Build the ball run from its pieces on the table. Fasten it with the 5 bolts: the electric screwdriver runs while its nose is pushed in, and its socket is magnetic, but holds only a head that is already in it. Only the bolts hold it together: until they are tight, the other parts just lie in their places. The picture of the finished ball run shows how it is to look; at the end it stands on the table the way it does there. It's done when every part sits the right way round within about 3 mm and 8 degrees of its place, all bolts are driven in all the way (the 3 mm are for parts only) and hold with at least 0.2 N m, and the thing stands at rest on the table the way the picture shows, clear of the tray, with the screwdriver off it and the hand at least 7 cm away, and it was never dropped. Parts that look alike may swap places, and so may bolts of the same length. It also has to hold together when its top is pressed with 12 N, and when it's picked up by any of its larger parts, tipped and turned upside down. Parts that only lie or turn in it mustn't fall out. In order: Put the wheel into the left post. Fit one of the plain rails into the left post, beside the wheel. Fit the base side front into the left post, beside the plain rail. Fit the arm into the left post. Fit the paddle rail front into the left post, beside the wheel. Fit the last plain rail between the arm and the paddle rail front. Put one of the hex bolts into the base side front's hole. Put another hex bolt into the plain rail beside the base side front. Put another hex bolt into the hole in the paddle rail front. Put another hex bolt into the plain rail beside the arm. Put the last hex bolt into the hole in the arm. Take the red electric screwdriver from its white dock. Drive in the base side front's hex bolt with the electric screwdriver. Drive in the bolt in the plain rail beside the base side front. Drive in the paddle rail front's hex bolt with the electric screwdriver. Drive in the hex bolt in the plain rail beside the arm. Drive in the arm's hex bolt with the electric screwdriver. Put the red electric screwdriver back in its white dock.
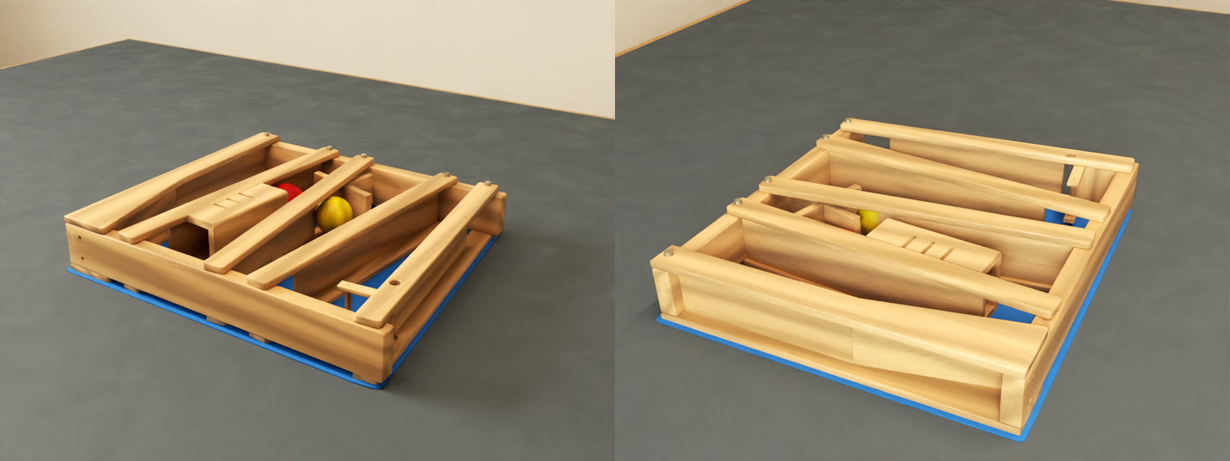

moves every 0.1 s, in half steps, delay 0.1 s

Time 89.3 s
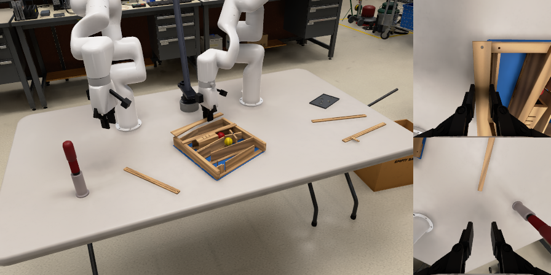C532 R403651524499600500466500406031e388566627 L493688598500600500560500420023e544564664

hold
L501500496
L506500489
L513502481
L518504478500500502500
L517504481
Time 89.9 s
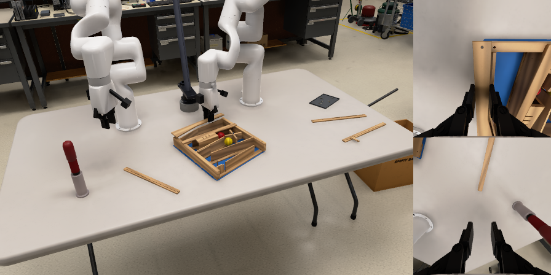C532 R403651524499600500466500406031e388566627 L495688595500600500560500420023e544564663

L513504483498498502500
L506504491
hold
L500502500
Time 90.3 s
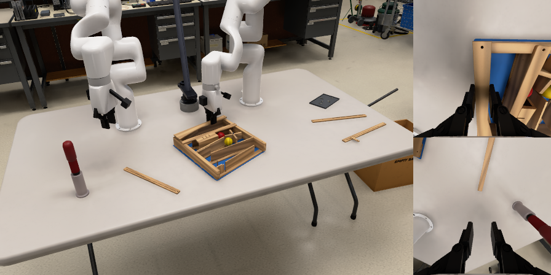C532 R403651524499600500466500406031e388566627 L498689592499600500560501420023e544564661

L498504500
L498506502500500502500
hold
L500504502
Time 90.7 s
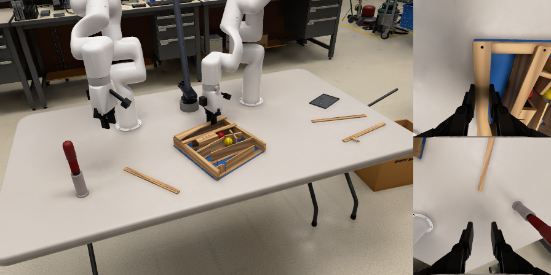C532 R403651524499600500466500406031e388566627 L497690592499600500560501420023e544565661

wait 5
L501506504
hold
L499506506
hold
L498506509
